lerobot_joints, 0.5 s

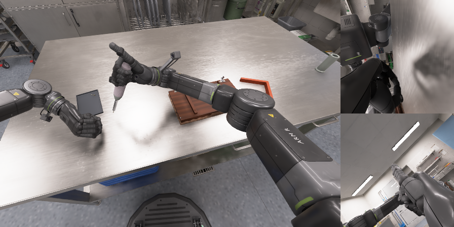R joints 81 6 -86 56 16 80 147, 443 120 247, -91 33 24, 41 76 51, 0, tips 65 95 80, 22 34 65, 5 31 59, -11 28 55, -27 36 70. L joints 94 61 -106 86 -28 82 3, 436 225 30, 22 -79 -57, 96 27 0, 0, tips 17 -40 106, 19 -51 107, 6 -44 68, -10 -42 60, -21 -40 54. Torso joints 178. Base. Camera 159 -3 488, 58 -5 -82, -6 -100 1
{"right_j1.pos": 81.5, "right_j2.pos": 5.7, "right_j3.pos": -85.7, "right_j4.pos": 55.6, "right_j5.pos": 15.9, "right_j6.pos": 79.7, "right_j7.pos": 146.6, "right_grip.pos": 0, "right_thumb_x.pos": 65.5, "right_thumb_y.pos": 95.0, "right_thumb_z.pos": 79.9, "right_index_x.pos": 21.6, "right_index_y.pos": 33.8, "right_index_z.pos": 65.1, "right_middle_x.pos": 5.4, "right_middle_y.pos": 30.8, "right_middle_z.pos": 59.3, "right_ring_x.pos": -10.8, "right_ring_y.pos": 28.2, "right_ring_z.pos": 54.8, "right_little_x.pos": -26.8, "right_little_y.pos": 35.5, "right_little_z.pos": 69.6, "left_j1.pos": 94.0, "left_j2.pos": 61.2, "left_j3.pos": -105.8, "left_j4.pos": 86.2, "left_j5.pos": -27.8, "left_j6.pos": 81.7, "left_j7.pos": 3.2, "left_grip.pos": 0, "left_thumb_x.pos": 17.3, "left_thumb_y.pos": -39.7, "left_thumb_z.pos": 106.2, "left_index_x.pos": 19.4, "left_index_y.pos": -50.5, "left_index_z.pos": 107.0, "left_middle_x.pos": 6.5, "left_middle_y.pos": -43.9, "left_middle_z.pos": 67.6, "left_ring_x.pos": -9.8, "left_ring_y.pos": -41.5, "left_ring_z.pos": 59.7, "left_little_x.pos": -21.1, "left_little_y.pos": -40.3, "left_little_z.pos": 54.3, "t1.pos": 177.9, "forward.pos": 0.0, "left.pos": 0.0, "turn_left.pos": 0.0}

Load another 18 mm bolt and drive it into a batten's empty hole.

{"right_j1.pos": 83.4, "right_j2.pos": 20.2, "right_j3.pos": -83.9, "right_j4.pos": 75.0, "right_j5.pos": 18.0, "right_j6.pos": 62.8, "right_j7.pos": 146.5, "right_grip.pos": 0, "right_thumb_x.pos": 63.8, "right_thumb_y.pos": 95.8, "right_thumb_z.pos": 79.9, "right_index_x.pos": 22.0, "right_index_y.pos": 35.5, "right_index_z.pos": 61.4, "right_middle_x.pos": 5.2, "right_middle_y.pos": 35.3, "right_middle_z.pos": 56.3, "right_ring_x.pos": -11.2, "right_ring_y.pos": 31.3, "right_ring_z.pos": 50.9, "right_little_x.pos": -27.0, "right_little_y.pos": 36.5, "right_little_z.pos": 65.8, "left_j1.pos": 93.6, "left_j2.pos": 65.3, "left_j3.pos": -101.9, "left_j4.pos": 94.6, "left_j5.pos": -22.6, "left_j6.pos": 66.9, "left_j7.pos": 6.9, "left_grip.pos": 4, "left_thumb_x.pos": 17.3, "left_thumb_y.pos": -33.4, "left_thumb_z.pos": 106.2, "left_index_x.pos": 18.2, "left_index_y.pos": -60.9, "left_index_z.pos": 108.2, "left_middle_x.pos": 6.5, "left_middle_y.pos": -44.6, "left_middle_z.pos": 72.9, "left_ring_x.pos": -9.8, "left_ring_y.pos": -41.4, "left_ring_z.pos": 63.9, "left_little_x.pos": -21.3, "left_little_y.pos": -40.2, "left_little_z.pos": 58.2, "t1.pos": 178.0, "forward.pos": 0.0, "left.pos": -0.1, "turn_left.pos": 0.0}
